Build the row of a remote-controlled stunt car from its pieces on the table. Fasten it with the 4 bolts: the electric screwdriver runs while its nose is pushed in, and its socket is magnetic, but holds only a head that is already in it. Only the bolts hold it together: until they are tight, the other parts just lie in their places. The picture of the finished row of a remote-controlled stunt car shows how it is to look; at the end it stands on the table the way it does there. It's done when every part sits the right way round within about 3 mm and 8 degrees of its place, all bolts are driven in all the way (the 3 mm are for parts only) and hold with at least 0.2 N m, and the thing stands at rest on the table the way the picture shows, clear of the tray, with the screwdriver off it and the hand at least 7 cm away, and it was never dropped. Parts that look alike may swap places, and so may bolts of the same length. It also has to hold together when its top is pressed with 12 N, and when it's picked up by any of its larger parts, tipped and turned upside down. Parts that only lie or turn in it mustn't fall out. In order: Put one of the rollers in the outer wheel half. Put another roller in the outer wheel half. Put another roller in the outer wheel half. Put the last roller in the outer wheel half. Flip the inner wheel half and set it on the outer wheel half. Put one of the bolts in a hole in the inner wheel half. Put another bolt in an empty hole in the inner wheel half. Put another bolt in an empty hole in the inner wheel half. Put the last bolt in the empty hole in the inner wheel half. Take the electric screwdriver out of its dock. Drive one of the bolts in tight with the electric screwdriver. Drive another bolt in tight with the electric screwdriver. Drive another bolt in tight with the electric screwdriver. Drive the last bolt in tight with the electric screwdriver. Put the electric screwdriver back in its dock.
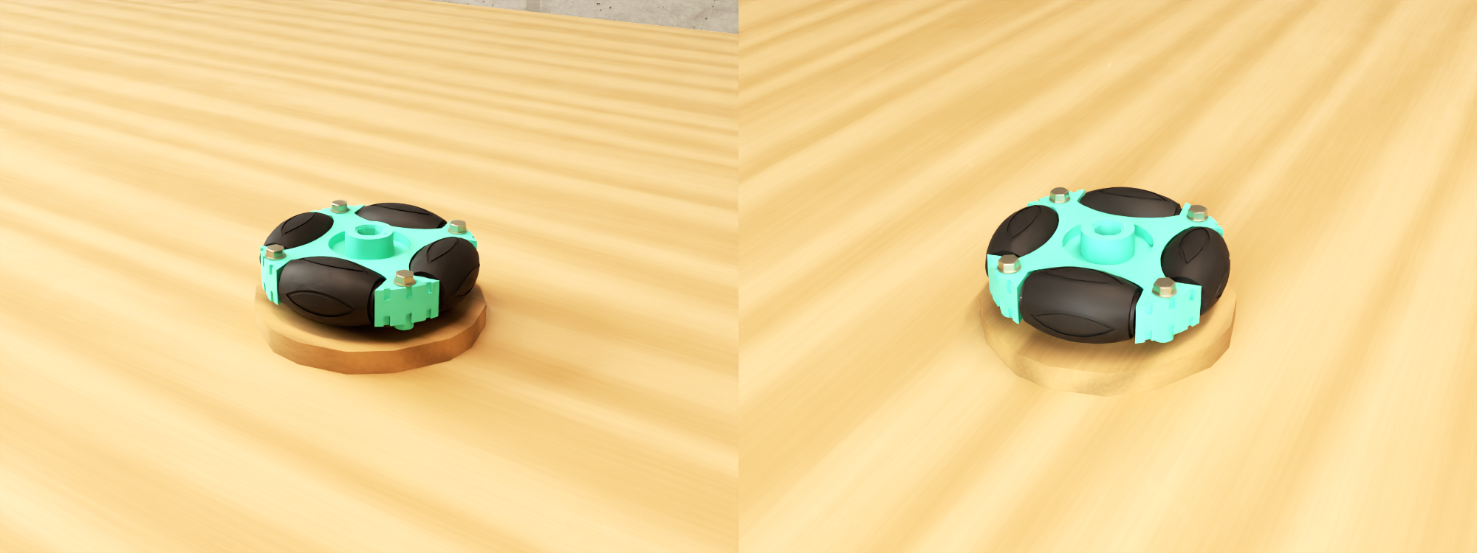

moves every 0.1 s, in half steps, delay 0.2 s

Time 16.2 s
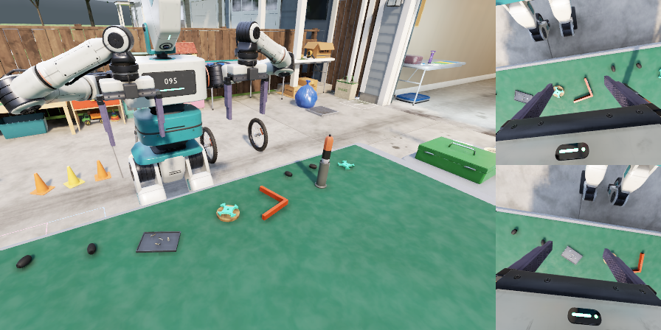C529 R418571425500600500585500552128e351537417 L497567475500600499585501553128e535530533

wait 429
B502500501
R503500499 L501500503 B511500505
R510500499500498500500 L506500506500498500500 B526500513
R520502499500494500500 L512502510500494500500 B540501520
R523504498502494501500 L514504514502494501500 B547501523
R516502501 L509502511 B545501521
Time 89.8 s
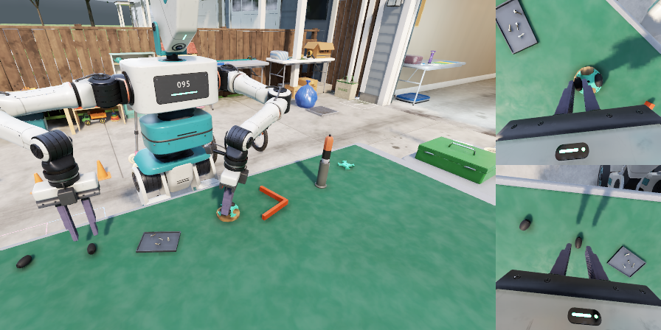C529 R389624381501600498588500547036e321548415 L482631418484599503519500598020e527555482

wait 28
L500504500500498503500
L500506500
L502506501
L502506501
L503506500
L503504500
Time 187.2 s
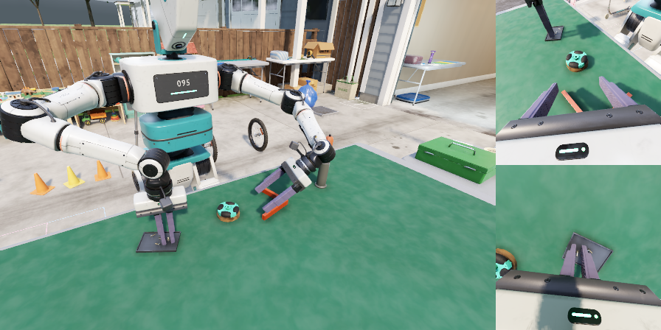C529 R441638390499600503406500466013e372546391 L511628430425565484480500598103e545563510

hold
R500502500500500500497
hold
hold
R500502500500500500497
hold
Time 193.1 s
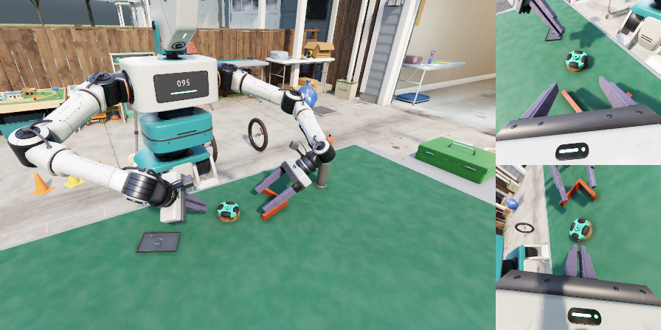C529 R466621412542566562517562423006e368564394 L511628430425565484480500598103e545563510

R542492527486490433500
R543492526482496435500
R542492525480500441500
R540494526479504448500
R538500527483506464500
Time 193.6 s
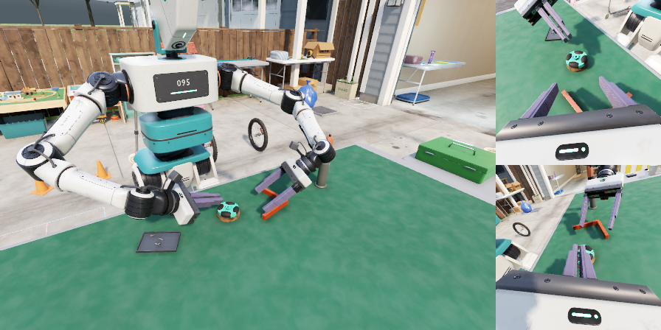C529 R478619420567538564557529423006e364578400 L511628430425565484480500598103e545563510

R534504529490504480500
R532512527496502492500
R530520526
R521526516
R509526507500500500500
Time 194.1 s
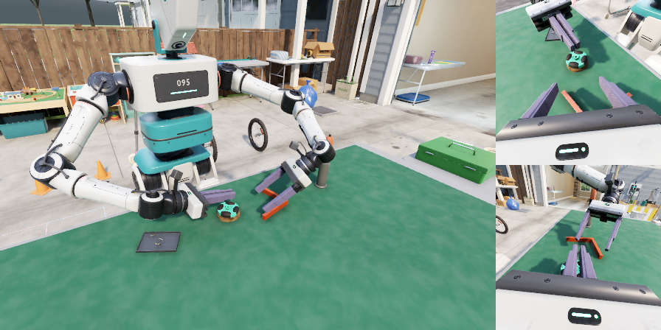C529 R489620428578525558559502420006e366589406 L511628430425565484480500598103e545563510

R502524501
R500518500
hold
R500502500
hold
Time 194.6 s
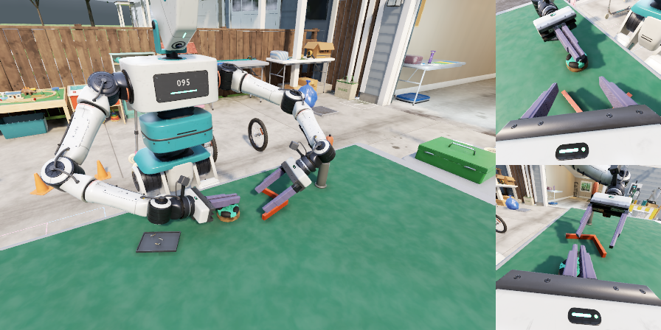C529 R491626430578524558559502420006e368592407 L511628430425565484480500598103e545563510

hold
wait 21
R500502500502502504500
R500506500505502506500
hold
R500504500
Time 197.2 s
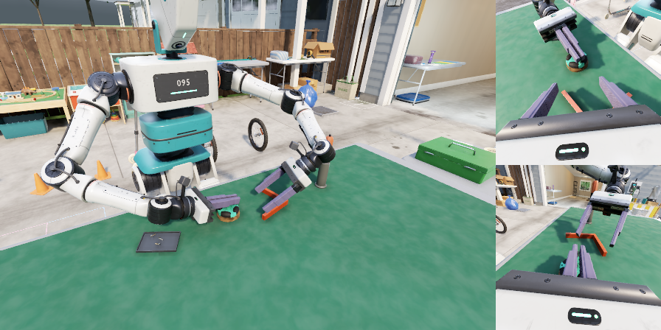C529 R491627429578526558558505419006e368591407 L511628430425565484480500598103e545563510

hold
R500502500
R500502500
hold
R502504501
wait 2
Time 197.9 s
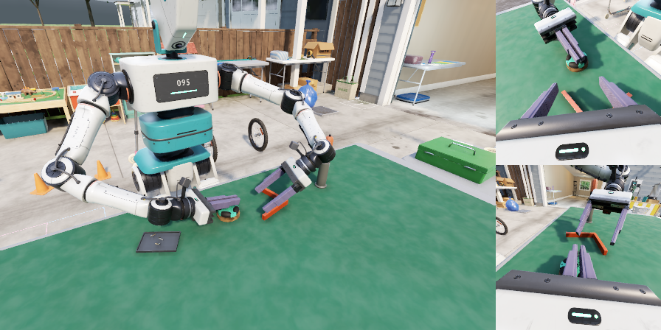C529 R491628429578525558558506419006e368592407 L511628430425565484480500598103e545563510

R500502500
hold
hold
hold
hold
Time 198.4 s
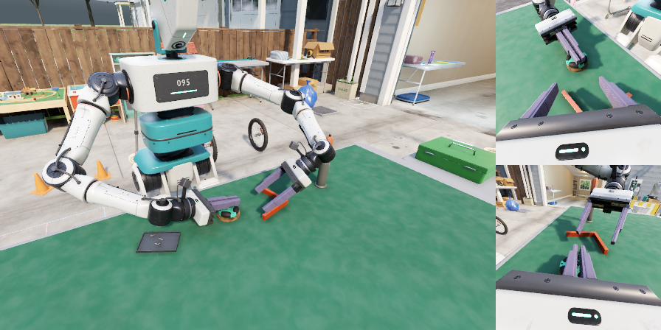C529 R491628430578526558558506419006e368592408 L511628430425565484480500598103e545563510

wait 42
R500502500
R500504500500500500514
R500504500500500500507
hold
hold
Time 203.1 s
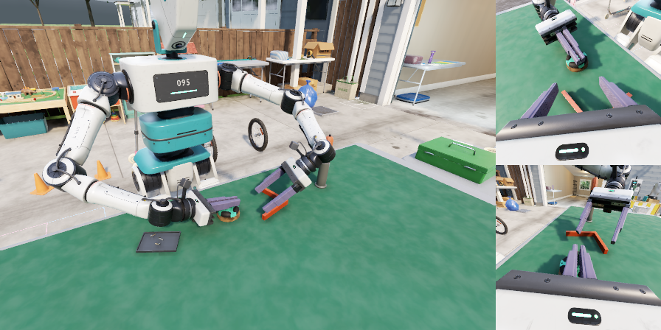C529 R491629430578526558558506419019e368592408 L511628430425565484480500598103e545563510

R500500500500500500497
hold
hold
R499486502500500500497
R499468502e492478484
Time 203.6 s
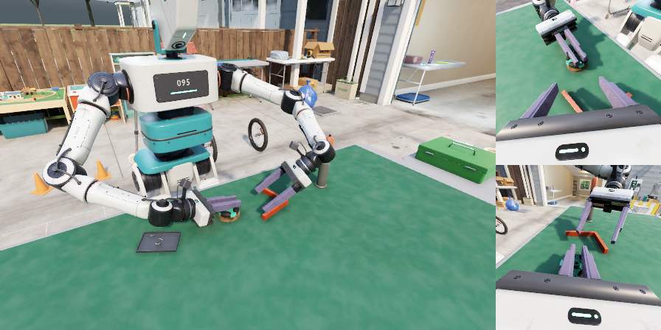C529 R491629430578526558558506419016e368592408 L511628430425565484480500598103e545563510

R491462495504500508500
R480468490512498517507
R471478485518498529500
R464490485525498542500
R459496484527500554500
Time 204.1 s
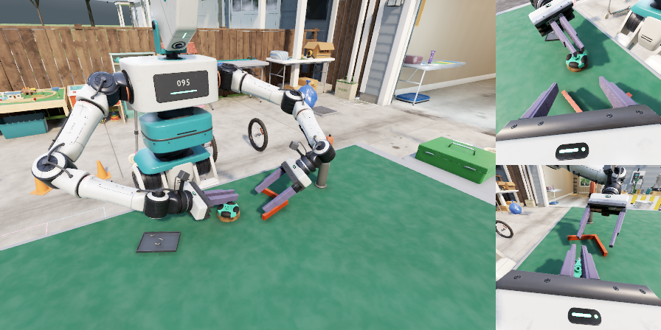C529 R488621428575529560558516420013e366586404 L511628430425565484480500598103e545563510

R458500483526504561500
R458502480525510565500
R456504479521516567500
R456504479517520566500
R456504479513524565500
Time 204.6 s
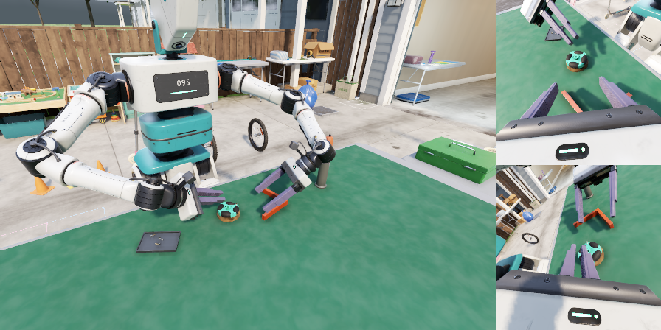C529 R475621423554552566526564428013e368568395 L511628430425565484480500598103e545563510

R457506477509528563500
R456508476507534563500
R456508476502538562500
R458506475500540558500
R458506475497542556500
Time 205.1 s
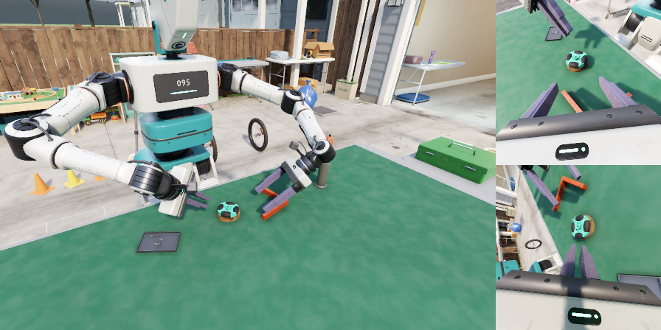C529 R464622417536572559470569434013e369558392 L511628430425565484480500598103e545563510

R456508476494546554500
R456508476491550551500e501454498
R457508474488552549500 Le500500497
R458508473484554543500e504460501
R458508473484556541500
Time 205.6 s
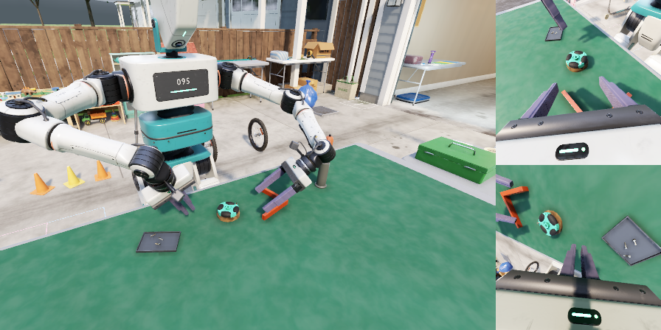C529 R452624409516590541413532462013e370544391 L511627430425565484480501598103e544562509

R459502471482558537500
R457504474479558534500
R458506473477560530500
R459506471476560527500
R461508472477556523500
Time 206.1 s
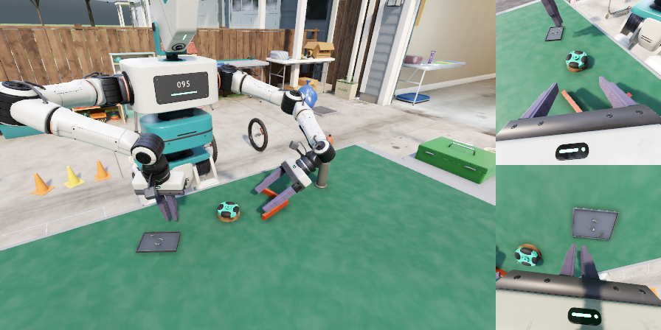C529 R441626402501598521400500507013e369536392 L511628430425565484480500598103e545563510

R461508475478548518500
R461510475483536512500
R463514479489522507500e484494501
R471520485495512504500
R483526492
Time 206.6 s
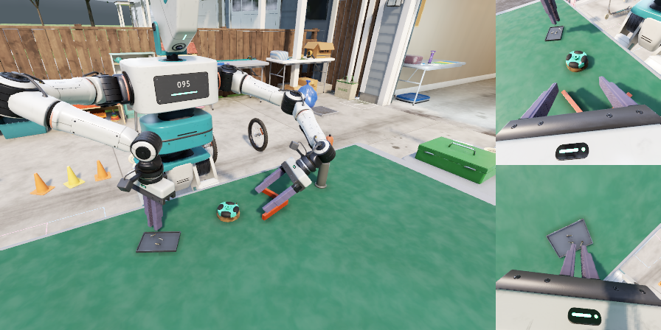C529 R429629394490599503415490552013e367531393 L511628430425565484480500598103e545563510

R494522498
R501508498
hold
R500500500
hold
hold
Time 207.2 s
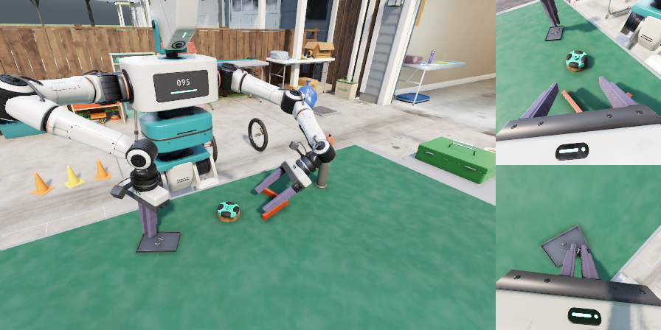C529 R427633393489599502416490553013e367533392 L511628430425565484480500598103e544563510

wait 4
R499504502
R496512502
R493520502e496518499
R496522502
R497518500e496520499
R497514500
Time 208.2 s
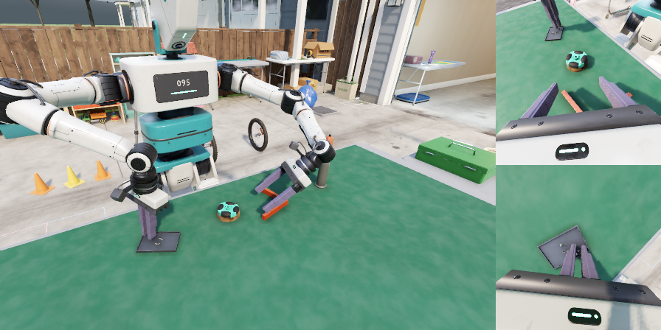C529 R426636394489599503416489553013e366536392 L511628430425565484480500598103e545563510

R497510500
R500504500
hold
R500504500500500500497
hold
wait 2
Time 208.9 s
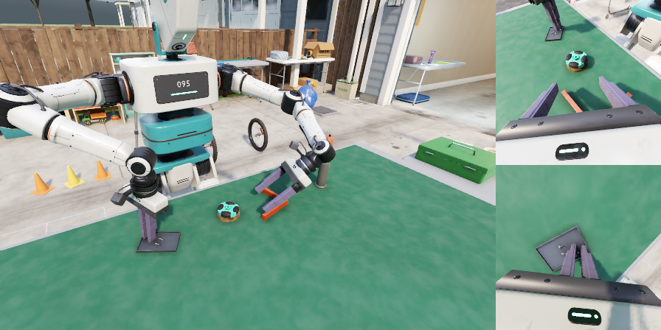C529 R426638394489599502416490553013e366538392 L511628430425565484480501598103e545563510

R499504502500500500497
hold
R498502503502500501497
hold
hold
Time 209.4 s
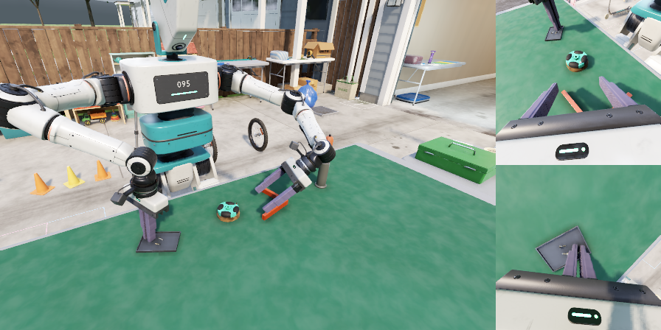C529 R426638394490599502416491554006e366538392 L511628430425565484480500598103e545563510

R499502502499498502507
hold
hold
hold
hold
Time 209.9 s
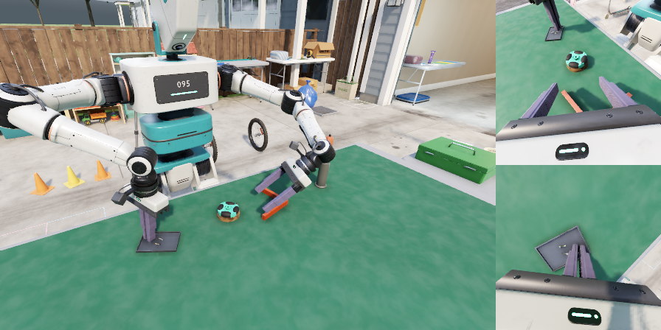C529 R426638394489599501416490553006e366538392 L511628430425565484480500598103e545563510

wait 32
R499500502
R498486499
R500472500503498500500
R508466503507490498500
R512468507512480494500
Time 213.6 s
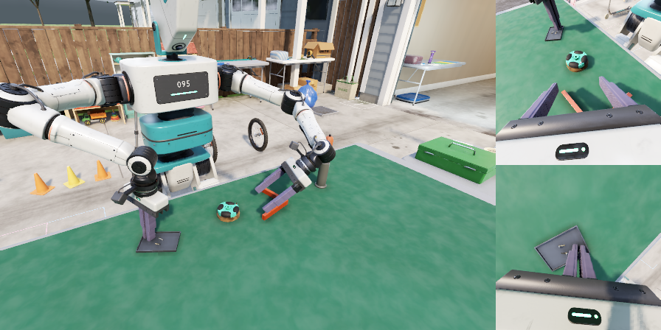C529 R426636394489599502416490553006e365536392 L511628430425565484480500598103e545563510

R517474513517466491500
R523478520524454486500
R526482525527446481500
R528486526530442478500
R528488526529440472500
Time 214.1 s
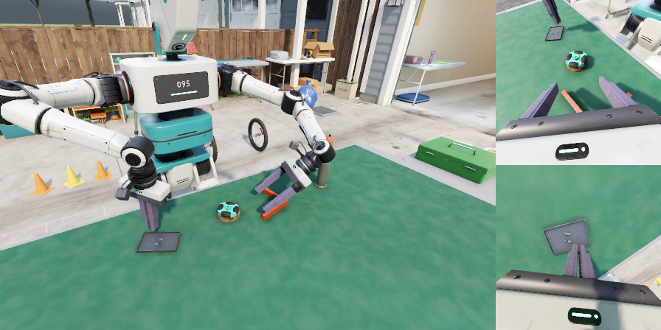C529 R430629397494599513405491528006e363536393 L511628430425565484480500598103e545563510

R529488528527442465500
R530490526525444461500
R532492524522444459500e501522498
R532492524520446455500
R532492524516450449500
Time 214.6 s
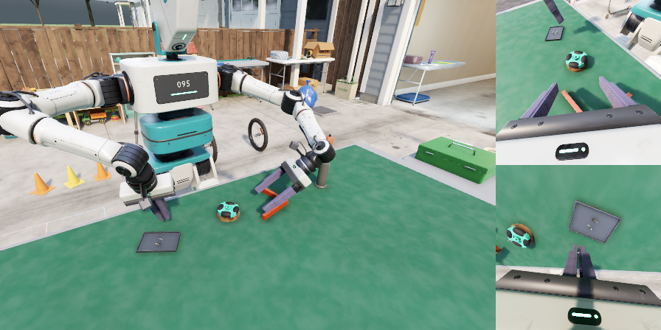C529 R438625405509590542407523470006e362544392 L511628430425565484480500598103e545563510

R532494524513452447500
R532492524512454446500
R532492524510458442500
R533492523505462438500
R531490522502464436500
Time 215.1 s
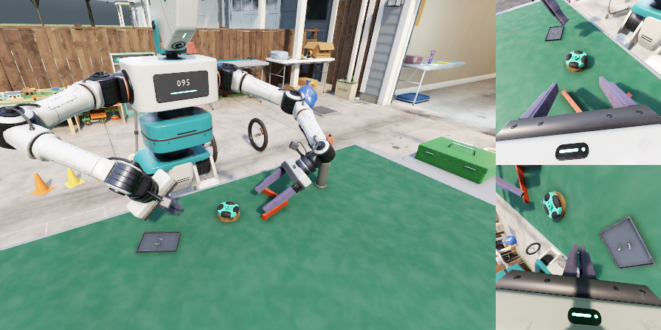C529 R446623411523577560446562443006e362551393 L511628430425565484480500598103e545563510

R531490522499468433500
R533492523494474432500
R533492523491478433500
R534492521487482432500
R534494519483486431500
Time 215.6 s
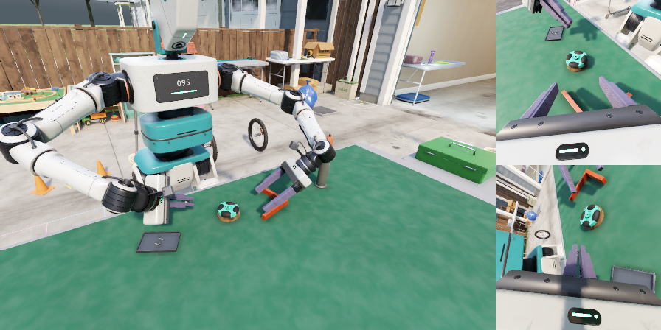C529 R456620418545553572517574434006e358565396 L511628430425565484480500598103e545563510

R532494517478490430500e482536517
R532494517474494432500
R533492516470500434500
R531494516468504440500
R529498515471506450500
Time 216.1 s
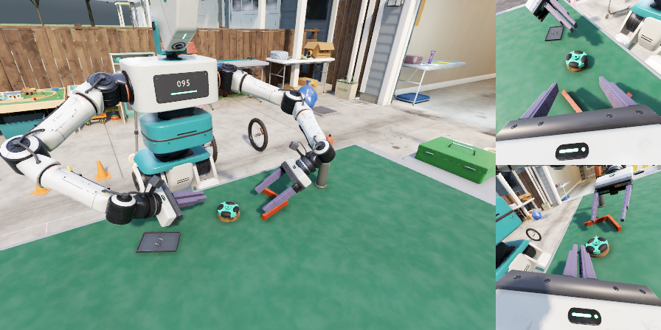C529 R465619423565531569561532427006e353576401 L511628430425565484480500598103e545563510

R531500516475506460500
R531502519481504473500
R530506520488504486500
R532512524495502494500
R532520524
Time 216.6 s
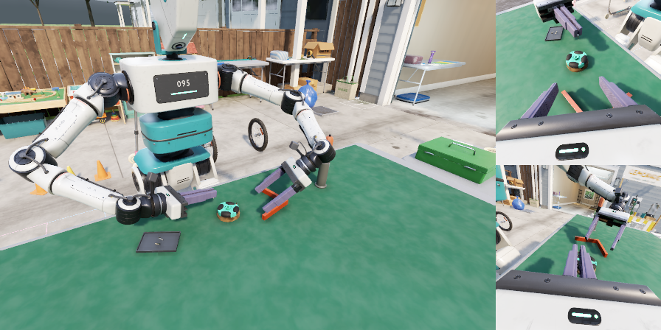C529 R473619427578519560562492422006e351583406 L511628430425565484480500598103e545563510

R522528517
R509530507
R502524501
R500516500
hold
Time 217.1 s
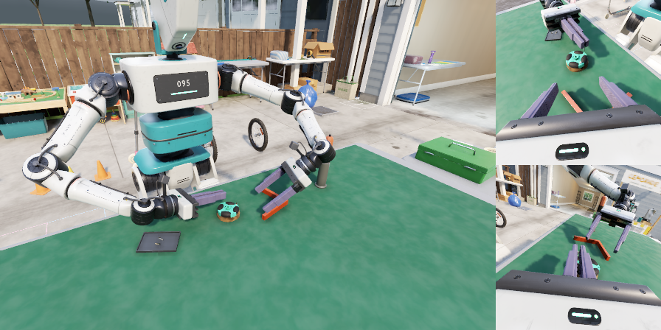C529 R479624432579518559561488422006e357589408 L511628430425565484480500598103e545563510

hold
hold
hold
hold
R500500500
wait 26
R500502500503500502500
R501504498508502503500
R501504498506502502500
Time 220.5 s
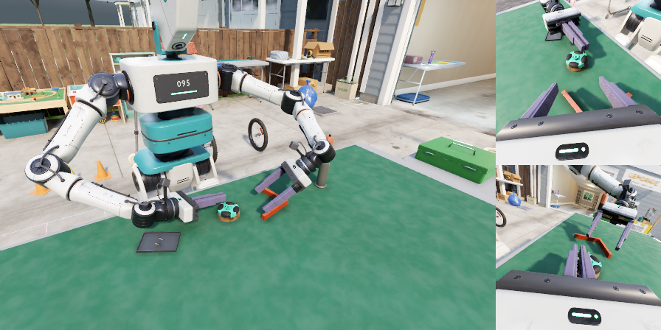C529 R479627432579518559561489422006e357590408 L511628430425565484480500598103e545563510

R501504498
hold
hold
hold
R500502500
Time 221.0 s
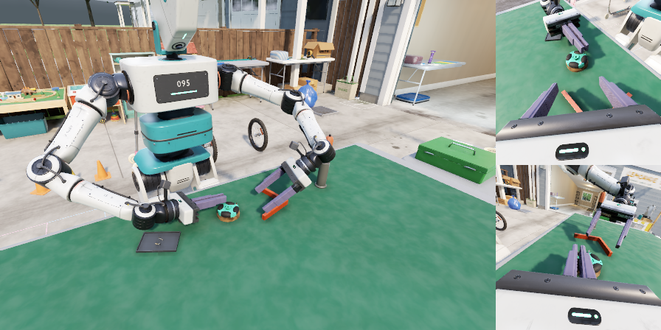C529 R479627432579517559561492421006e358590408 L511628430425565484480500598103e545563510

hold
R500502500
R500502500
R500504500
hold
hold
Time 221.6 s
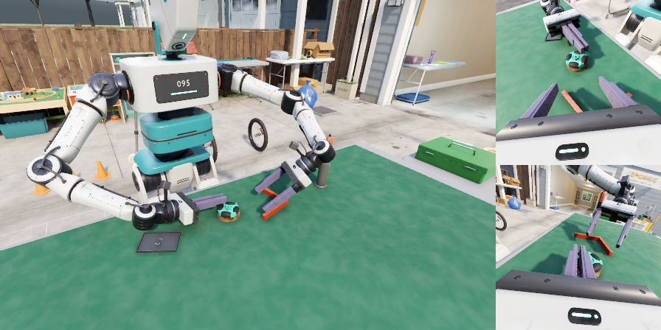C529 R479628432579517559561492421006e358591409 L511628430425565484480500598103e545563510

hold
hold
hold
hold
hold
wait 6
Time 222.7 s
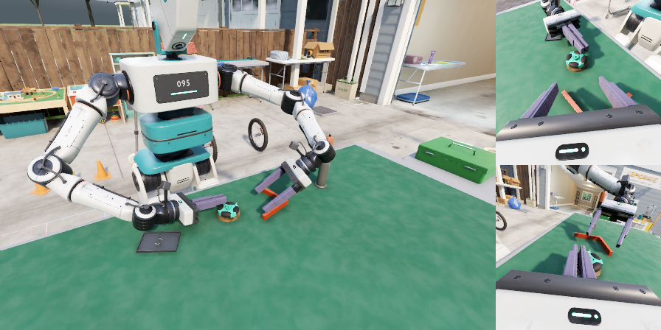C529 R479628432579517559561492421006e358591409 L511628430425565484480500598103e545563510

hold
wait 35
R500502500
R500504500500500500514
R500504500500500500507
hold
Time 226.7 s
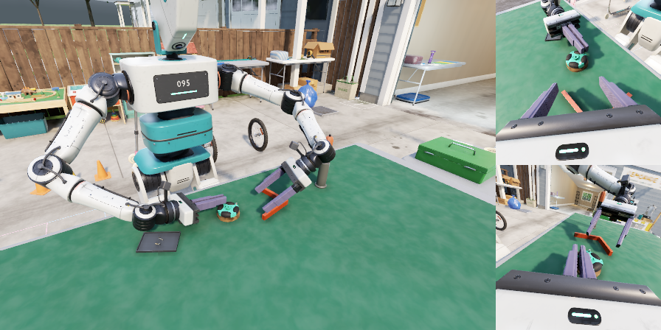C529 R479629432579517559561492421006e358591409 L511628430425565484480500598103e545563510

hold
hold
hold
R500494500
R497476500
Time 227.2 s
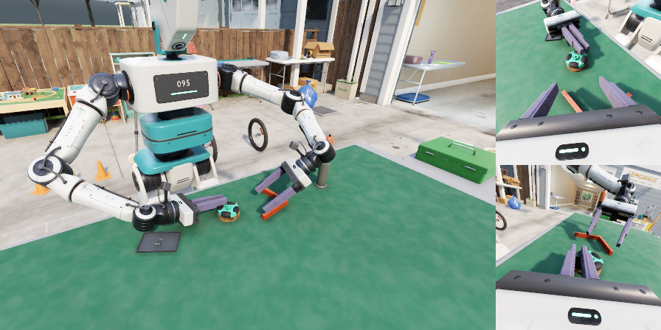C529 R479629432579517559561492421013e358591409 L511628430425565484480500598103e545563510

R494460498496496499500e492472484
R488462493485488496500
R479472488475480493500
R468484483465470490500
R462492478456460489500
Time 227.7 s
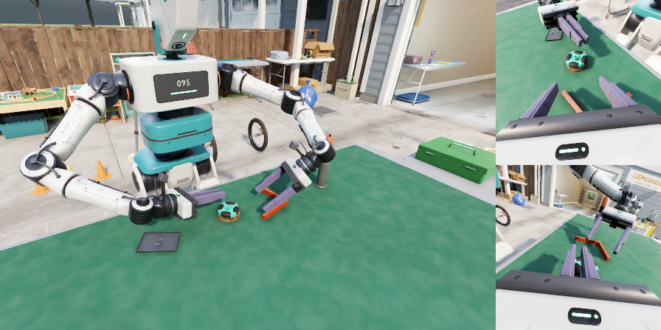C529 R477621430574522563567482428013e357584405 L511628430425565484480500598103e545563510

R460500477450456489500
R459504478450456489500
R456508476450454489500
R455510473449454491500
R458512473451454492500
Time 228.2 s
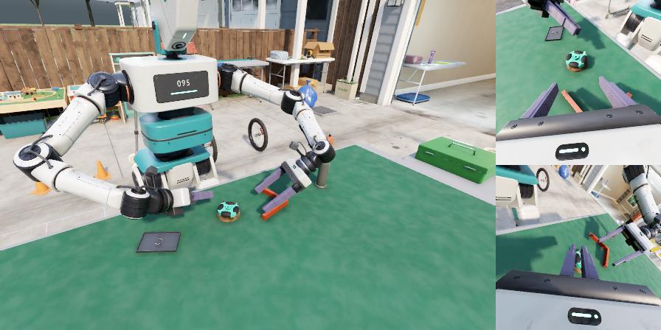C529 R465621424550547573583450475013e362576399 L511628430425565484480500598103e545563510

R456512471449454494500e516462482
R457510467448454495500
R457508467450454496500
R459510465450454499500
R458510463449454501500
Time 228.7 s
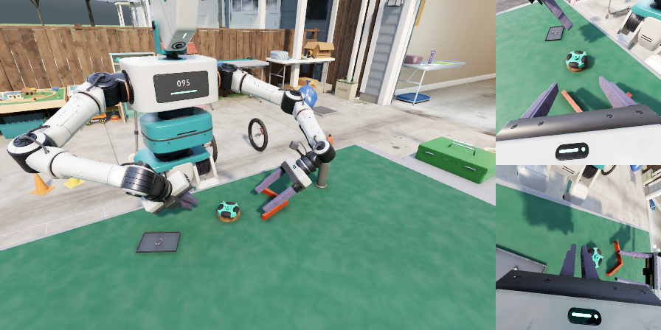C529 R455623416526575561578447532013e365568395 L511628430425565484480500598103e545563510

R459510461449456504500
R458508460449456504500
R459508458448456505500
R461508459448458508500
R462508458451464510500
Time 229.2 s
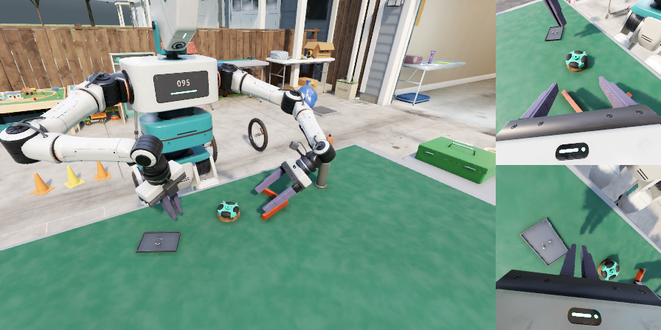C529 R443626405505597524553477581013e365561393 L511628430425565484480500598103e545563510

R462508461460470509500
R466512466472480506500
R472516474484488505500
R482522484
R494524495
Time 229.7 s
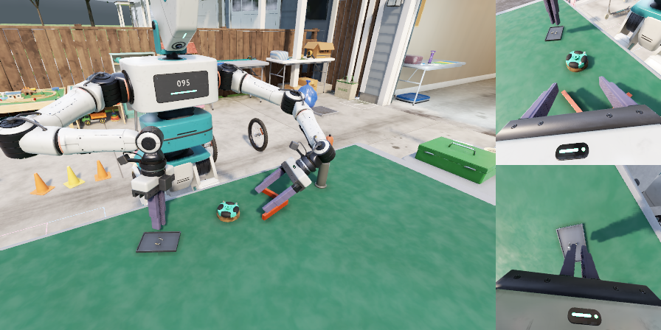C529 R433628395496599488528513595013e361557393 L511628430425565484480500598103e545563510

R498514499500500500500
R500504500
hold
hold
hold
